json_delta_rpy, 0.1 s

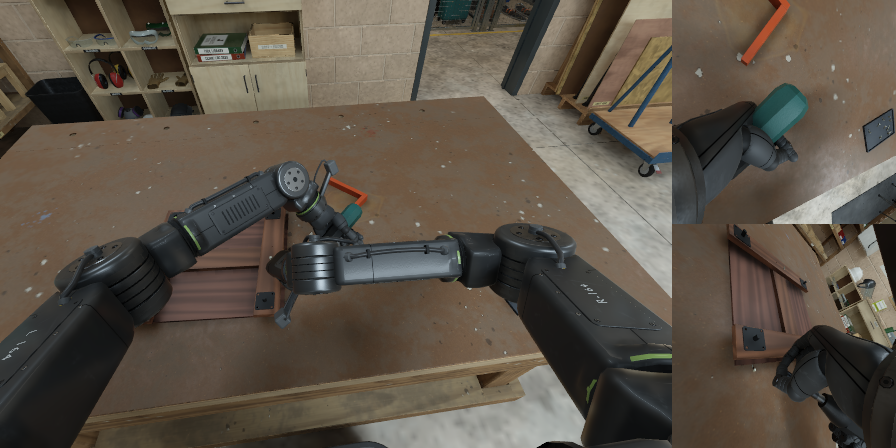R 442 43 63, 9 -12 -99, 73 68 -2, 0, tips 17 36 90, 16 43 91, 6 38 53, -8 36 47, -18 35 43. L 504 -107 96, -63 -71 -32, -49 5 87, 0, tips 14 -40 97, 19 -19 92, 5 -35 64, -8 -32 62, -19 -31 60. Base. Camera 132 -10 598, 65 -8 -76, -12 -99 0

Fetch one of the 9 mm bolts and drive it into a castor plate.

{"right": {"position": {"x": -2.0, "y": 2.0, "z": -0.6}, "rotation": {"roll": 0.8, "pitch": 0.4, "yaw": -0.2}, "index": {"index_x": 0.4, "index_y": -0.2, "index_z": 1.5}}}
